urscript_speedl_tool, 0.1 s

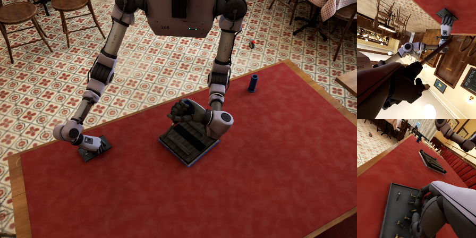R -415 1200 782, 0 100 0, 99 0 14, 5, tips 16 32 108, 22 60 109, 5 43 74, -11 40 66, -27 38 60. L -30 807 697, -72 -53 -45, 61 -17 -77, 0, tips 35 -63 104, 21 -37 68, 5 -37 68, -11 -32 65, -25 -30 62. Base. Camera 1205, 0 77 64, 100 0 0

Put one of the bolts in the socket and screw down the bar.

speedl(in_tool([0.000, -0.002, 0.018, 0.00, 0.00, 0.00]), a=5) # right
rq_move(242) # right
set_thumb([0.000, 0.000, 0.000]) # right
set_index([0.000, 0.000, 0.000]) # right
set_middle([0.000, 0.000, 0.000]) # right
set_ring([0.000, 0.000, 0.000]) # right
set_little([0.000, 0.000, 0.000]) # right
speedl(in_tool([0.000, 0.000, 0.000, 0.00, 0.00, 0.00]), a=5) # left
rq_move(255) # left
set_thumb([0.000, 0.000, 0.000]) # left
set_index([0.000, 0.000, 0.000]) # left
set_middle([0.000, 0.000, 0.000]) # left
set_ring([0.000, 0.000, 0.000]) # left
set_little([0.000, 0.000, 0.000]) # left
set_base([0.000, 0.000, 0.00])
